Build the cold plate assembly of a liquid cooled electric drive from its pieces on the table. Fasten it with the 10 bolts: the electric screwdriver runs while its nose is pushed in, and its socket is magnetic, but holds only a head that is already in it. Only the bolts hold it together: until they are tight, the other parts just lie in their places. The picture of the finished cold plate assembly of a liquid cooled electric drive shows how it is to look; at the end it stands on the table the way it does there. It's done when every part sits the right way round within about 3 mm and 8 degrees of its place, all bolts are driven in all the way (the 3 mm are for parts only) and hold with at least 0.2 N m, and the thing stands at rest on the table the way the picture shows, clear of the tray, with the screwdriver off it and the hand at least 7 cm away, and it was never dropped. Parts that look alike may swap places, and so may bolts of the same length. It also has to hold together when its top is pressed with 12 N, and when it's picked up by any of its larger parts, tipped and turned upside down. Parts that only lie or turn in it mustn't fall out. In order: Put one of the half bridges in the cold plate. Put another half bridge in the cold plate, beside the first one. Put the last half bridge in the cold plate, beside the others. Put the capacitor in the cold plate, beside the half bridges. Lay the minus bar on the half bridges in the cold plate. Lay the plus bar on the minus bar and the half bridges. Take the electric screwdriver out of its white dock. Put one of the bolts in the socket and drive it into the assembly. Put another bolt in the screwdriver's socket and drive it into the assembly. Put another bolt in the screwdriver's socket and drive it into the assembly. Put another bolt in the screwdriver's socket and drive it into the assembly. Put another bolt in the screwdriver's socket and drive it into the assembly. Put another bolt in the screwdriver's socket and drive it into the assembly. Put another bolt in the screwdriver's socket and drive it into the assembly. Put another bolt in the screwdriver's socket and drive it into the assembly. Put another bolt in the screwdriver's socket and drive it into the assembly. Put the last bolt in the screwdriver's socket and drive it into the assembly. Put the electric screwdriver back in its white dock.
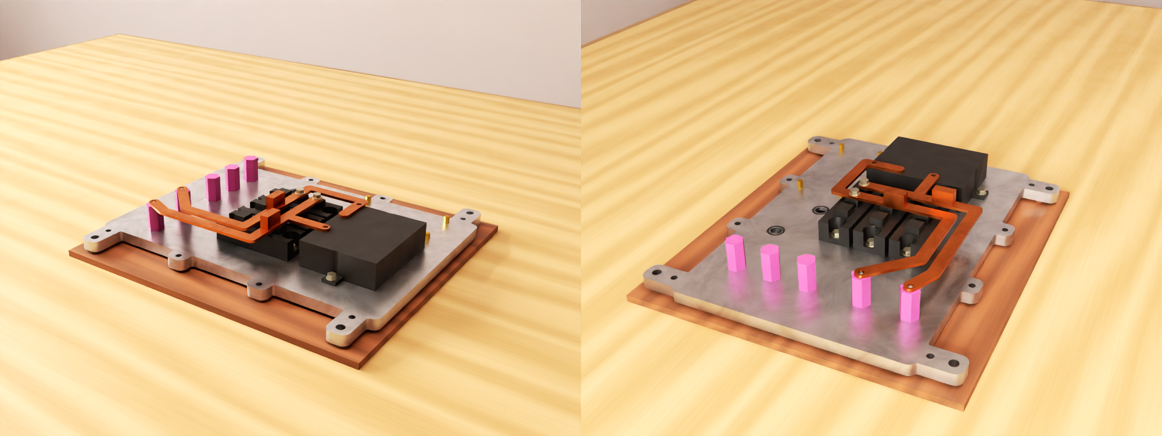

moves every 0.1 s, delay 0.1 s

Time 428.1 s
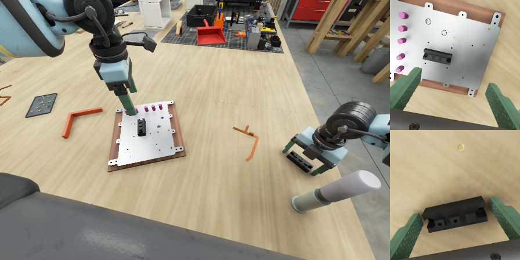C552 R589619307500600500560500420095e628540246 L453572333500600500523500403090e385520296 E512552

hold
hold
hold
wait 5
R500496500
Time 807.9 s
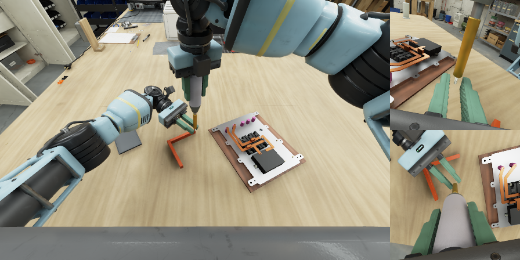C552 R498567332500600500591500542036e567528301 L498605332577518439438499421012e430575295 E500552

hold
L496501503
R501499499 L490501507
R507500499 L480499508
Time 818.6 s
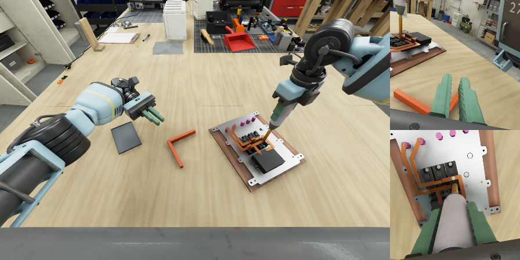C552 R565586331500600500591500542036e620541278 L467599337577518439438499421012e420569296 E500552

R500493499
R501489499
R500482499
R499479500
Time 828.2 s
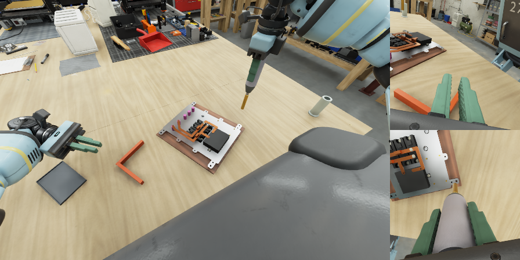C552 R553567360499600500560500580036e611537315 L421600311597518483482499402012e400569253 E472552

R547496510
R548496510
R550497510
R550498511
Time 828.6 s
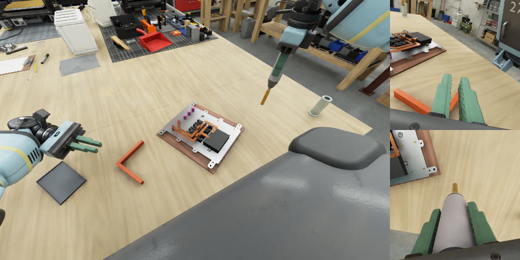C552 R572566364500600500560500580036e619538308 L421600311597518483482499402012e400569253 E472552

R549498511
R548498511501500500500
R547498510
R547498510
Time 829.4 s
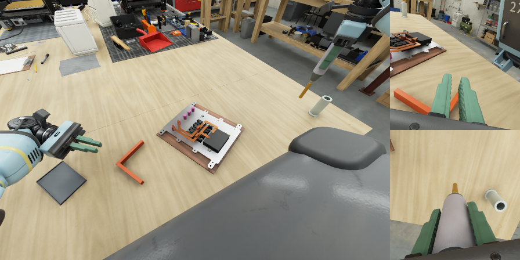C552 R617565373499600500560501580036e625538302 L421600311597518483482499402012e400569253 E472552

R547498509
R547498510e491492509
R546497511 Le498501499
R540498509
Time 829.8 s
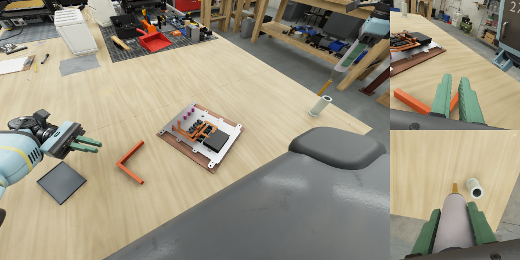C552 R635566377499600500560501580036e620536307 L421600311597518482482499402012e400569254 E472552

R531501506
R518504504501500499500
R507509502
R501507501
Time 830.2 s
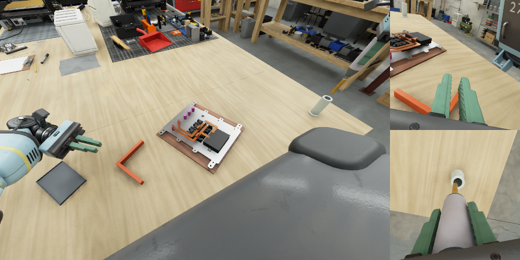C552 R647567378499600500560501580036e615533311 L421600311597518483482499402012e399569253 E472552

R499502501
hold
hold
hold
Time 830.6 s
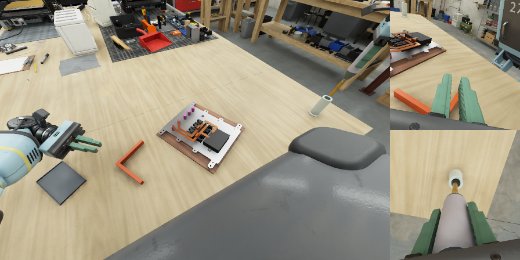C552 R647568379500600500560500580036e615533311 L422600311597518483482499402012e399569253 E472552

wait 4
R500502500
R501507501
R501512501
R500516500
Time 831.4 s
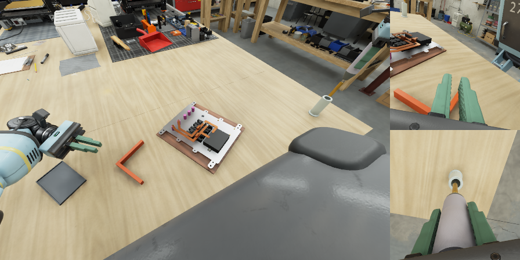C552 R647572379500600500560500580036e616535311 L422600311597518483482499402012e399569253 E472552

R500521499
R500525500
R500528501
R500529500
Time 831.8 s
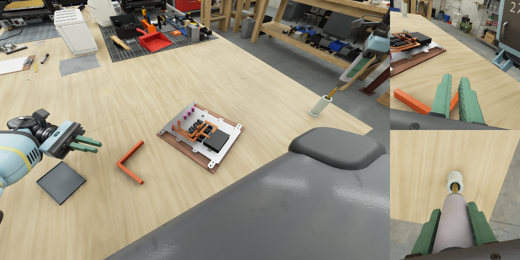C552 R647581379500600500560500580036e618539309 L422600311597518483482499402012e399569253 E472552

R500526499
R500521498
R500515499
R500510500
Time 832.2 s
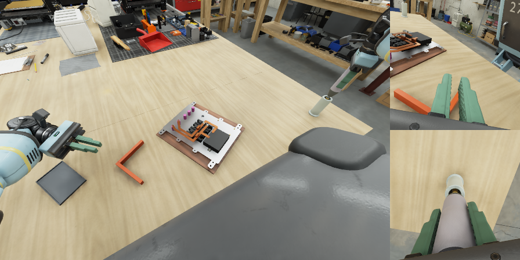C552 R647592379500600500560500580036e620543307 L421600311597518483482499402012e399569253 E472552

R500506500
R500505500
R500503500
hold
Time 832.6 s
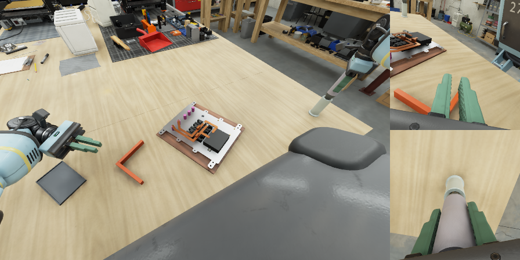C552 R647596379499600500560500580036e620544307 L422600311597518483482499402012e399569253 E472552

hold
R500499500
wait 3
R500500500500500500524
hold
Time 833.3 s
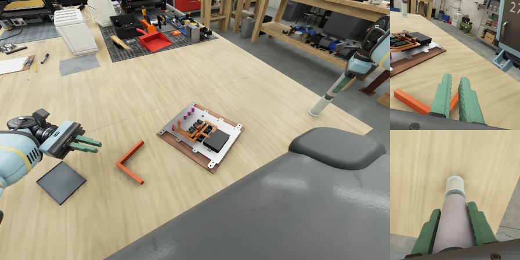C552 R647596379499600500560500580038e620544307 L422600311597518483482499402012e399569253 E472552

hold
hold
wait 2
R500499500
R500492500
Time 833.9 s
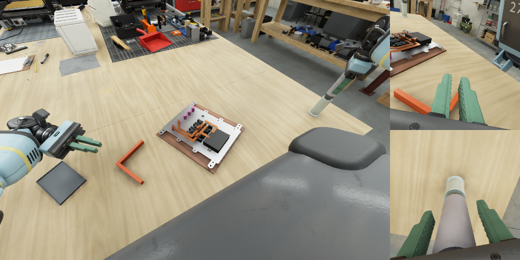C552 R647596379499600500560500580060e620544307 L422600311597518483482499402012e399569253 E472552

R500482500
R500471500
R500464500
R500460500
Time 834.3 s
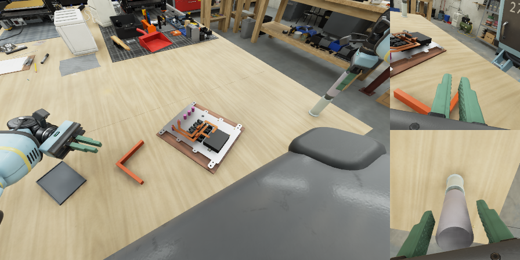C552 R647584380499600500560500580060e619540309 L422600311597518483482499402012e399569253 E472552

R500461499
R499469500
R500479500
R500489500
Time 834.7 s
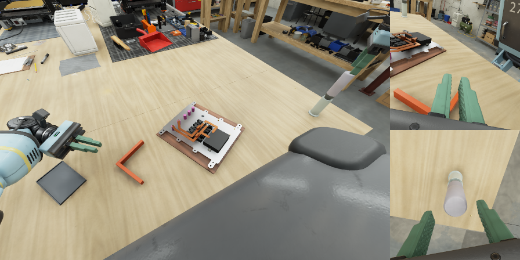C552 R647571379499600500560500580060e615534312 L422600311597518483482499402012e399569253 E472552

hold
hold
hold
hold
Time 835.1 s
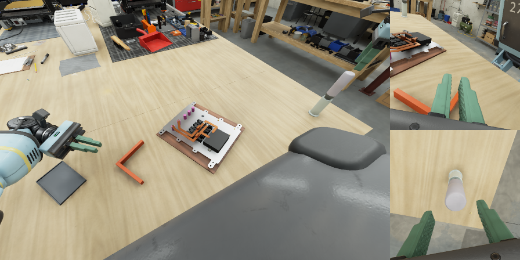C552 R647570379499600500560500580060e615534312 L422600311597518483482499402012e399569253 E472552

hold
hold
hold
hold
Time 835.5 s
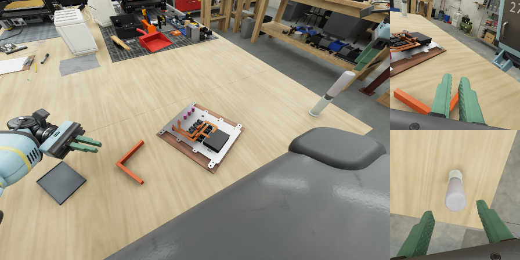C552 R647570379499600500560500580060e615534312 L422600311597518483482499402012e399569253 E472552

hold
hold
hold
hold
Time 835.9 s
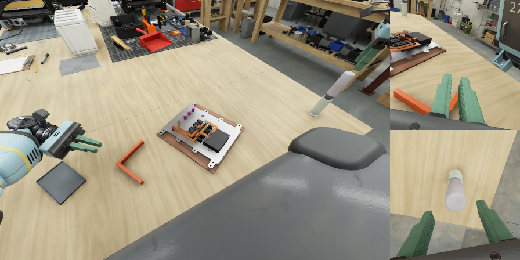C552 R647570379499600500560500580060e615534312 L422600311597518483482499402012e399569253 E472552

done
